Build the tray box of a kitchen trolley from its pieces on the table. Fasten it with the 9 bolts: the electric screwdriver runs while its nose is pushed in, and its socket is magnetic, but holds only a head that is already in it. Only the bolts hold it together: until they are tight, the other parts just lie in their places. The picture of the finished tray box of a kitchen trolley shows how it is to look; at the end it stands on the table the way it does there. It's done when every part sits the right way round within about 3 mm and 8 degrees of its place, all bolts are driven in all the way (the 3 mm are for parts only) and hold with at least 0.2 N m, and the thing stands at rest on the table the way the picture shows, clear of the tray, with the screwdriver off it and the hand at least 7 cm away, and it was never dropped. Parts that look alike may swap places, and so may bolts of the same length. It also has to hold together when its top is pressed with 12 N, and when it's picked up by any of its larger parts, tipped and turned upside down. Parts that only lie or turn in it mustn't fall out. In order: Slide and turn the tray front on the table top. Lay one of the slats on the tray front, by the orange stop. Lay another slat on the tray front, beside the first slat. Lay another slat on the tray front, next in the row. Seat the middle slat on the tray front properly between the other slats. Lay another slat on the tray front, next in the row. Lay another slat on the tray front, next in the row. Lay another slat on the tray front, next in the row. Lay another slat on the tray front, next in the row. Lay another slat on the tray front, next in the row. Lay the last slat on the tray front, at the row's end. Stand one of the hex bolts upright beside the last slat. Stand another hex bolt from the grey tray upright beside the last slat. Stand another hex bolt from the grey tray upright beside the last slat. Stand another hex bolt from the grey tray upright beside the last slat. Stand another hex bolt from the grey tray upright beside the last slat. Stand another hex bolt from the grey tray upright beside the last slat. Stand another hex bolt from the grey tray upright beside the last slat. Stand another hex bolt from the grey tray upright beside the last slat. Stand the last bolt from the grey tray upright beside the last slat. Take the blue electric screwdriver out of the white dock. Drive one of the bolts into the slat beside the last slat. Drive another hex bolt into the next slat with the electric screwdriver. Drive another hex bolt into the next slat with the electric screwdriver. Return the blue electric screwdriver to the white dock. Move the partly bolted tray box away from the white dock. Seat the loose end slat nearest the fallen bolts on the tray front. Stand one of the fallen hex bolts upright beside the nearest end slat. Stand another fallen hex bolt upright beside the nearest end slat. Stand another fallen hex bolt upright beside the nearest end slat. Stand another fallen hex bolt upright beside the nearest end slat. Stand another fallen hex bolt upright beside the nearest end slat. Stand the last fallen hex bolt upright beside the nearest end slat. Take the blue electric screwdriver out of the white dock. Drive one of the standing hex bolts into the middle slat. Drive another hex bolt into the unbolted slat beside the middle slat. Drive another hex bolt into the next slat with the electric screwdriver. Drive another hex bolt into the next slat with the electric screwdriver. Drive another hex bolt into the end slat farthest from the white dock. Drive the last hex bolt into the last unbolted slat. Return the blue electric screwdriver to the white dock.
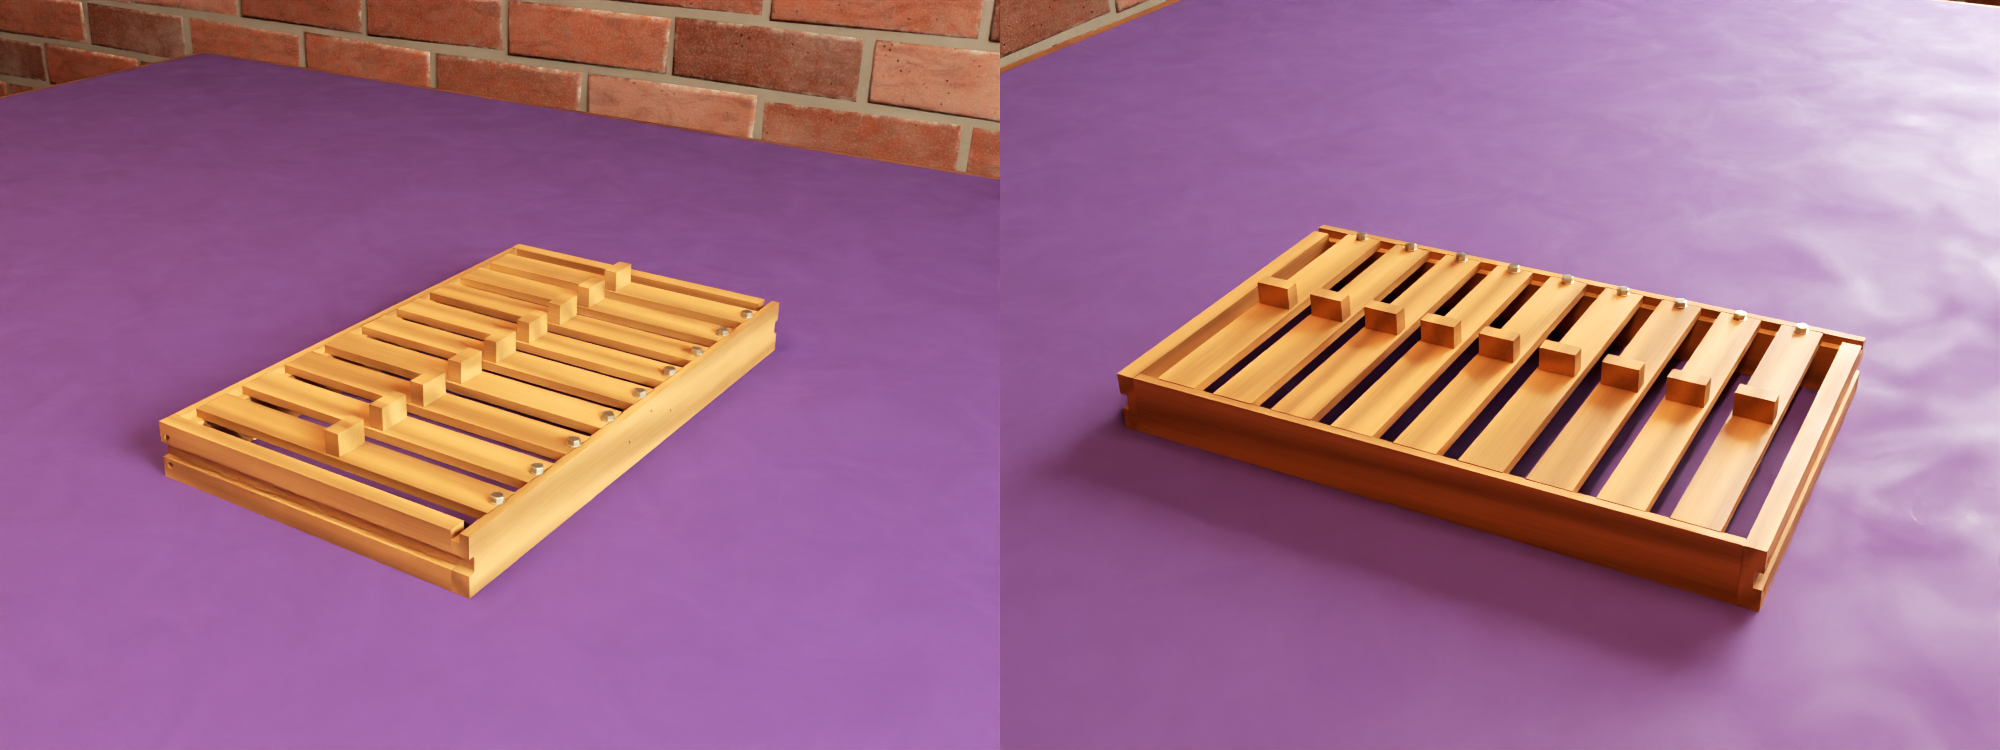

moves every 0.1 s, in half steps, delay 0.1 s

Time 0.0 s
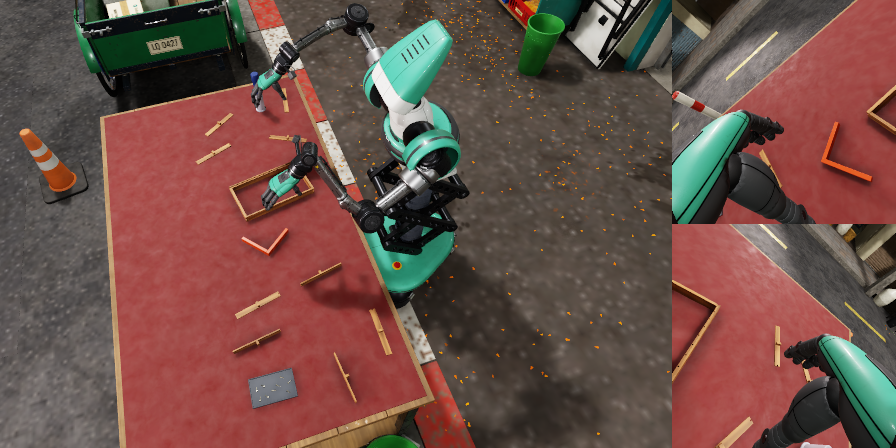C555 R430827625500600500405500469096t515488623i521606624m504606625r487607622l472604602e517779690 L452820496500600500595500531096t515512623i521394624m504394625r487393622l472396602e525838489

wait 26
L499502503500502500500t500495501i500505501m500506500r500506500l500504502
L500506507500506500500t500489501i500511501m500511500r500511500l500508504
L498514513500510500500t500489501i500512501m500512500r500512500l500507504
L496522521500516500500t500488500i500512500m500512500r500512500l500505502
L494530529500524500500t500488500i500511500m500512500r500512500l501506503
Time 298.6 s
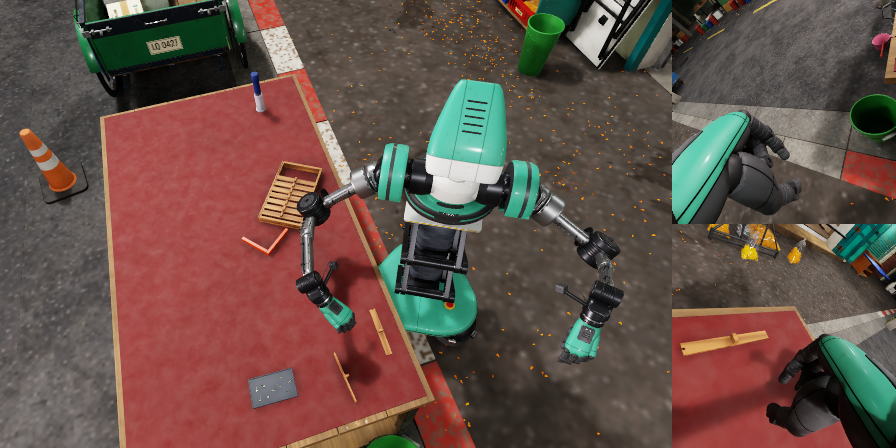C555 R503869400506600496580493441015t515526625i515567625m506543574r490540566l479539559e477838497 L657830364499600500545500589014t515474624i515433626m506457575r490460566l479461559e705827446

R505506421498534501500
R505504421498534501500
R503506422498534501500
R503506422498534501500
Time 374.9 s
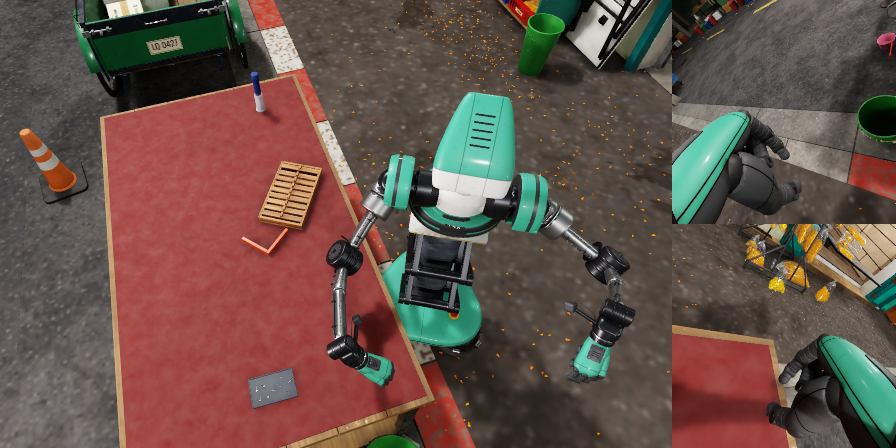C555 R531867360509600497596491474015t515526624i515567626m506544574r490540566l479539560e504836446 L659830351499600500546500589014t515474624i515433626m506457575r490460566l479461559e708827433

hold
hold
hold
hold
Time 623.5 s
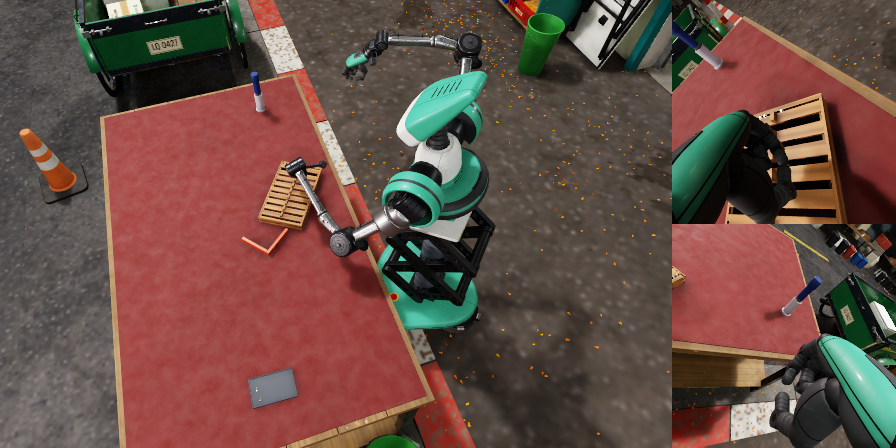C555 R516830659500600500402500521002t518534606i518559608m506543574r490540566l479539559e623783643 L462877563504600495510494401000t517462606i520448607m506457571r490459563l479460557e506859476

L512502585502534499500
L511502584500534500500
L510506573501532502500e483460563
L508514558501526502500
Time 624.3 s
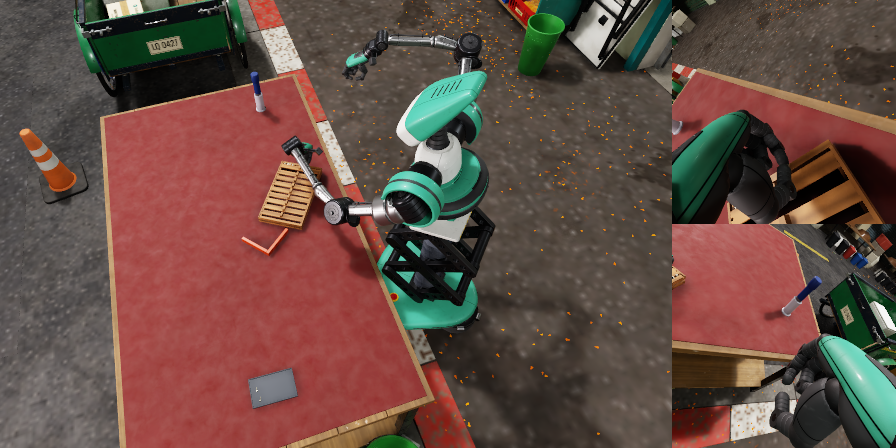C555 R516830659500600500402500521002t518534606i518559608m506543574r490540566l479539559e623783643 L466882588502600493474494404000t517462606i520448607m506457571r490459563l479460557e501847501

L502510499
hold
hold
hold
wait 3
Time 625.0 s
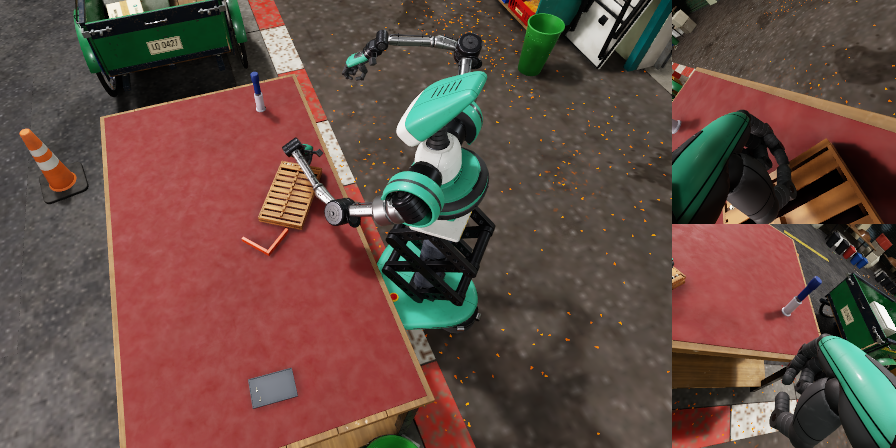C555 R516830659500600500402500521002t518534606i518559608m506543574r490540566l479539559e623783643 L466884588502600493475494403000t517462606i520448607m506457571r490459563l479460557e501848501

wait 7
L500504500
L498510501501502497500
L501514502
L501514502
hold
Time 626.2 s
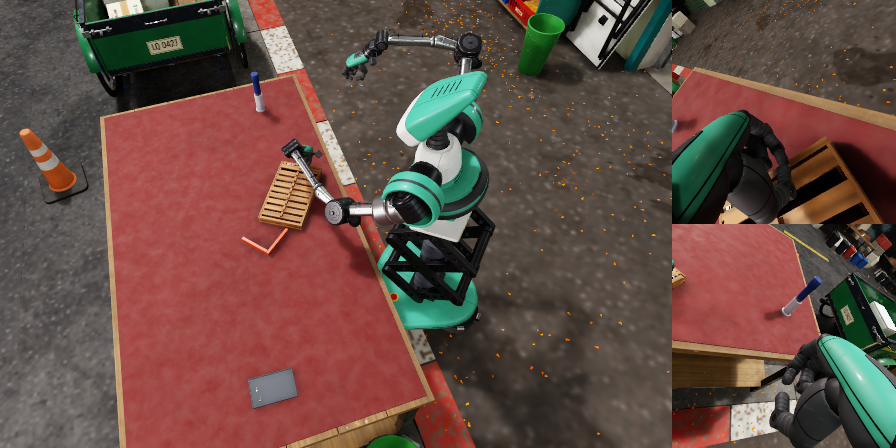C555 R516830659500600500402500521002t518534606i518559608m506543574r490540566l479539559e623783643 L466886589503600494474495404000t517462606i520448607m506457571r490459563l479460557e502848501

L500502500
hold
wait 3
L500502500
hold
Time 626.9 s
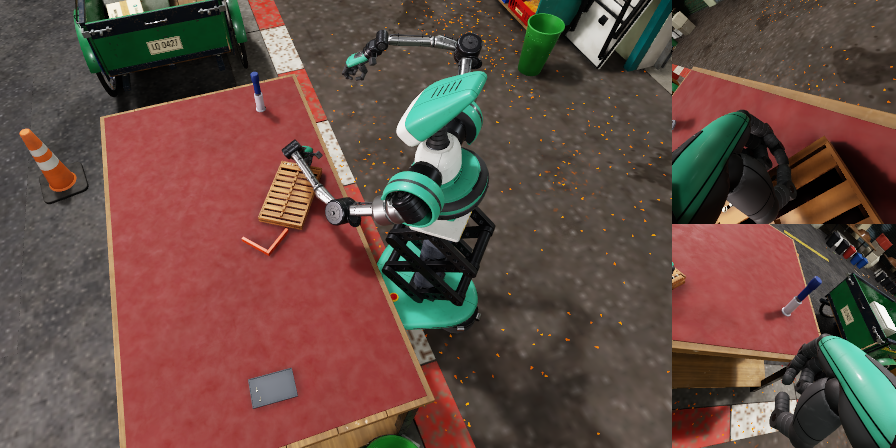C555 R516830659500600500402500521002t518534606i518559608m506543574r490540566l479539559e623783643 L466887589503600494474495404000t517462606i520448607m506457571r490459563l479460557e502848502

L502502499
L501502497
L499502498
L500502500
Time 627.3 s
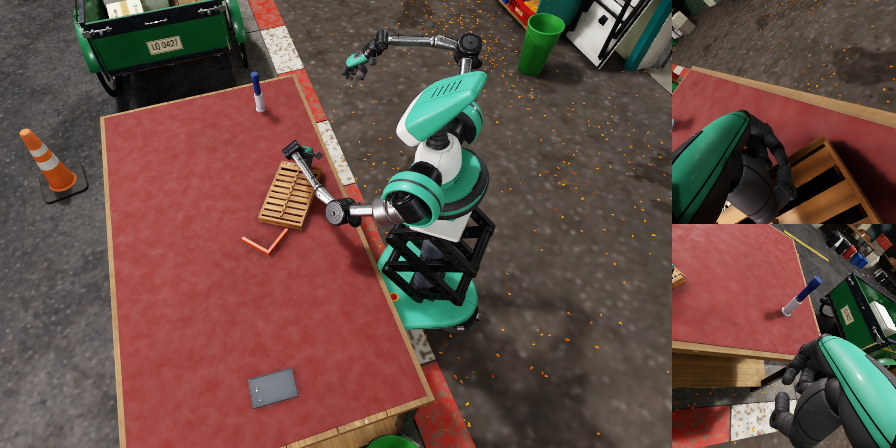C555 R516830659500600500402500521002t518534606i518559608m506543574r490540566l479539559e623783643 L466888589503600494474495404000t517462606i520448607m506457571r490459563l479460557e502849501

hold
L500502500
hold
L500502500
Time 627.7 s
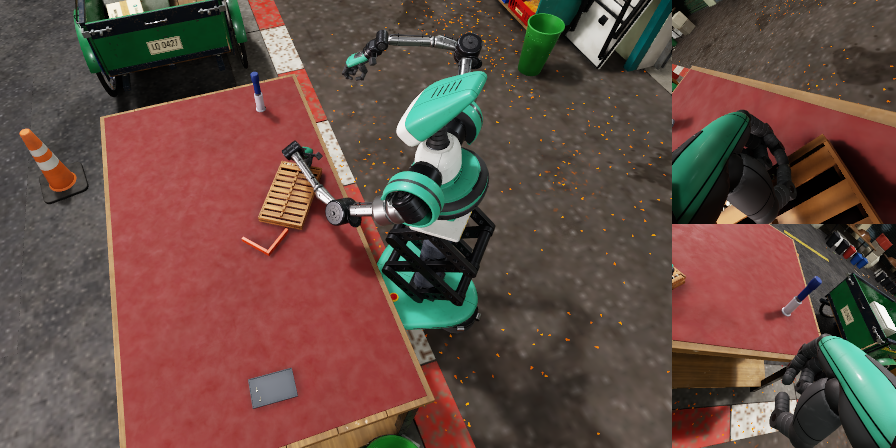C555 R516830659500600500402500521002t518534606i518559608m506543574r490540566l479539559e623783643 L466889589503600494474495404000t517462606i520448607m506457571r490459563l479460557e502849501

hold
L502502499
hold
L500502500
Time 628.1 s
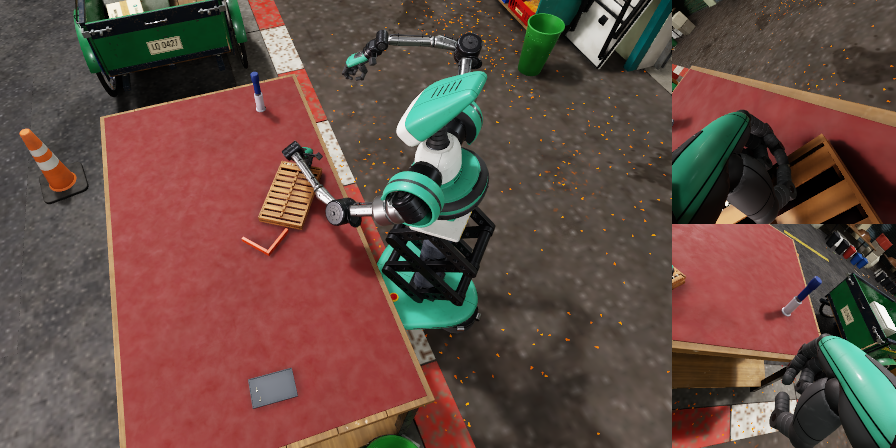C555 R516830659500600500402500521002t518534606i518559608m506543574r490540566l479539559e623783643 L466889589503600494474495404000t517462606i520449607m506457571r490459563l479460557e502849502

hold
L500498500
hold
hold
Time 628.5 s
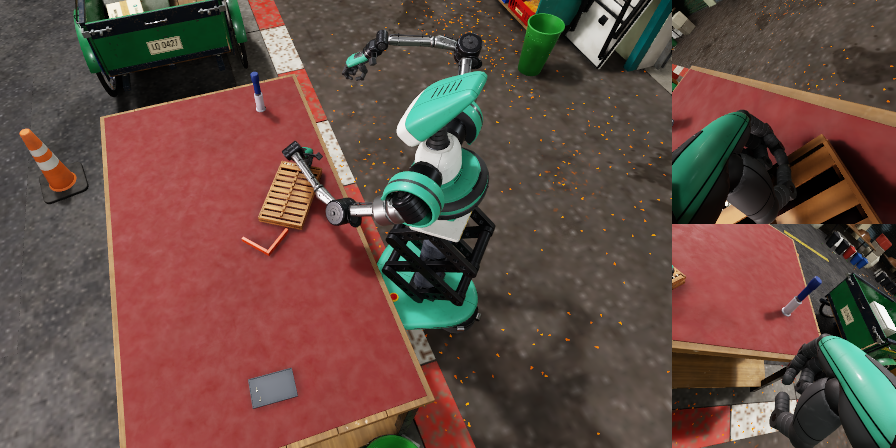C555 R516830659500600500402500521002t518534606i518559608m506543574r490540566l479539559e623783643 L466889589503600494474495404000t517462606i520449607m506457571r490459563l479460557e502849502

hold
hold
hold
hold
hold
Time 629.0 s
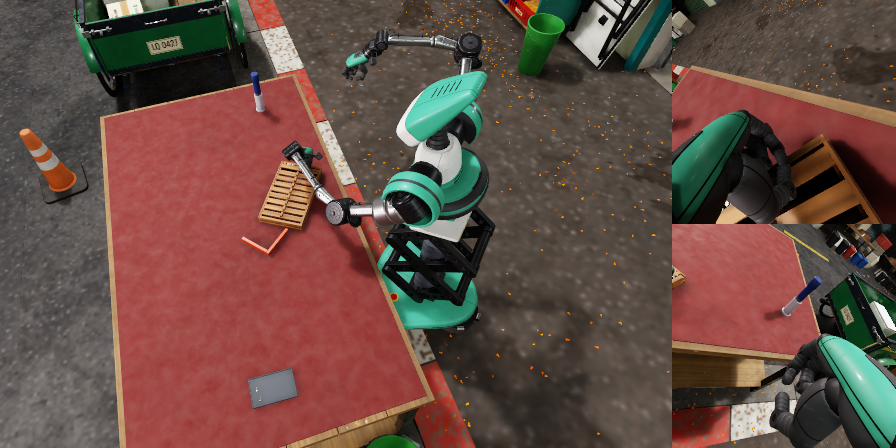C555 R516830659500600500402500521002t518534606i518559608m506543574r490540566l479539559e623783643 L466889589503600494474495404000t517462606i520449607m506457571r490459563l479460557e502849502

hold
Lt500501500i500499500
Lt500502500i500498500
Li500498500
Li499496500m500500501r500500501l500500501
Lt500499500m500500502r500500502
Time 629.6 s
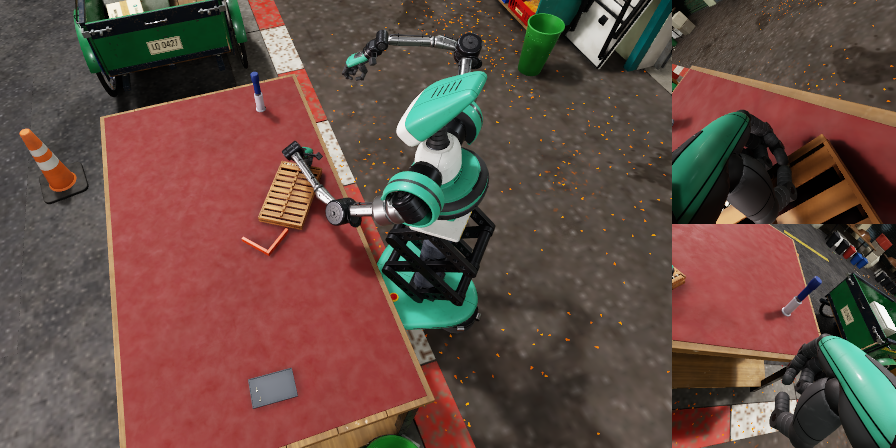C555 R516830659500600500402500521002t518534606i518559608m506543574r490540566l479539559e623783643 L466889589503600494474495404000t517463606i520447607m506457571r490459563l479460557e502849502

Li499497501m500500502l500500501
Lt500499501m500500502l500501501
Lr500500501
hold
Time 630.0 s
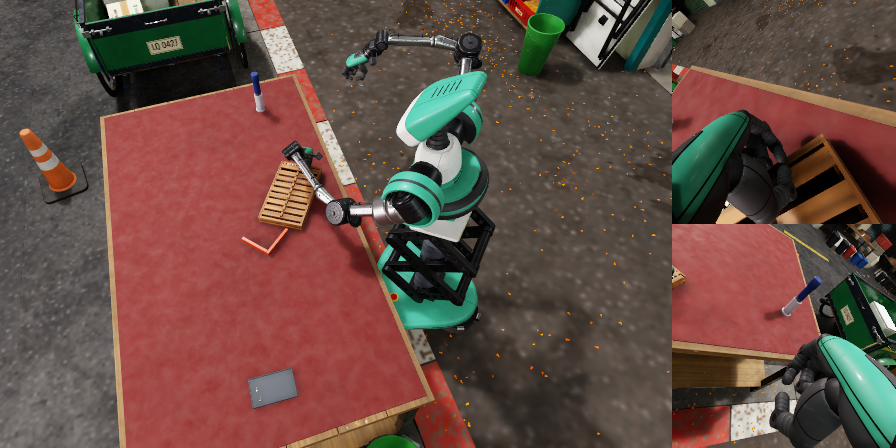C555 R516830659500600500402500521002t518534606i518559608m506543574r490540566l479539559e623783643 L466889589503600494474495404000t517463606i519444608m506457573r490459565l479461559e502849502

hold
L500498500
L500494500
L498486501
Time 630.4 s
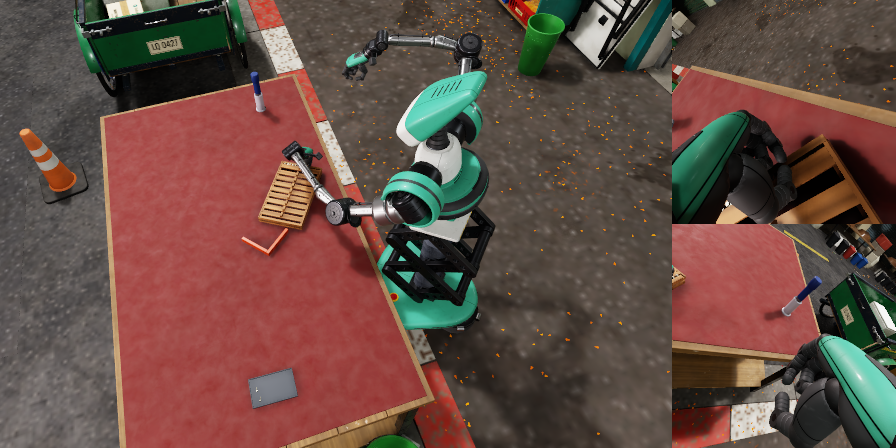C555 R516830659500600500402500521002t518534606i518559608m506543574r490540566l479539559e623783643 L466889589503600494474495404000t517463607i519443608m506457574r490460566l479461559e502849502

L494474501t500503500i500497500
L486452504
L480438505
L480440505
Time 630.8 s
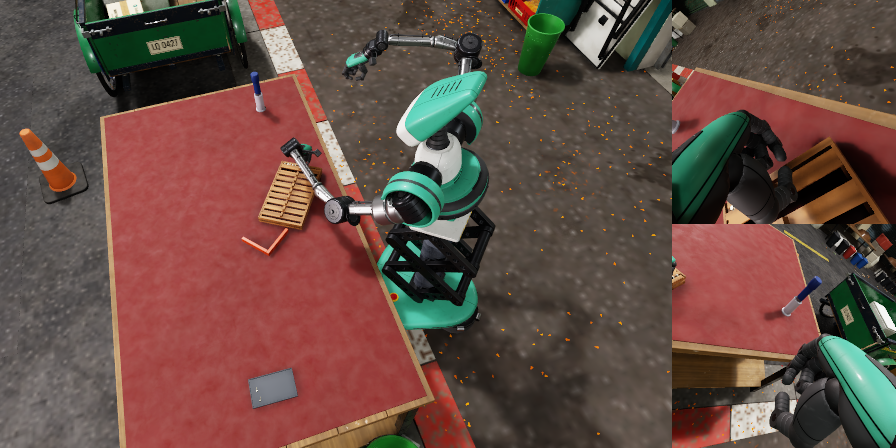C555 R516830659500600500402500521002t518534606i518559608m506543574r490540566l479539559e623783643 L464883589503600494474495404001t517465607i519441608m506457574r490460566l479461559e501846503

L486456504
L494476501
hold
hold
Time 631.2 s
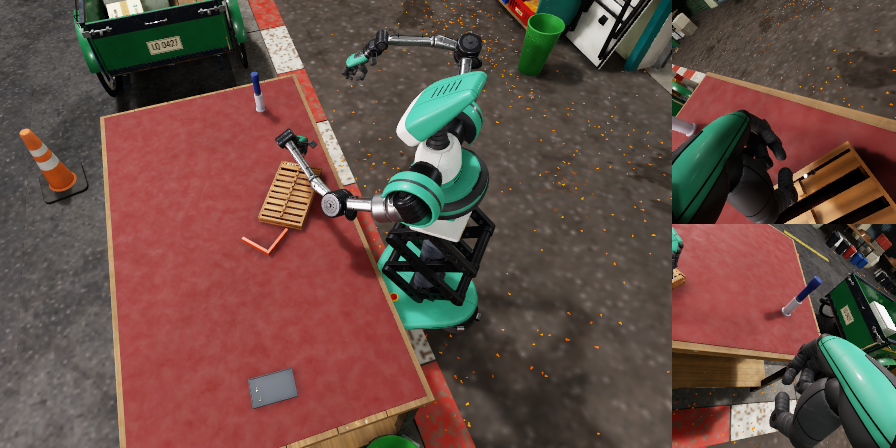C555 R516830659500600500402500521002t518534606i518559608m506543574r490540566l479539559e623783643 L461874590503600494474495404002t517465607i519440608m506457574r490460566l479461559e499841505

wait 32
Lt500500499i499501501
Lt501496495i499504508
Lt502492487i499508514l500500501
Lt503492480i499510513
Lt502494481i500508507l499500500
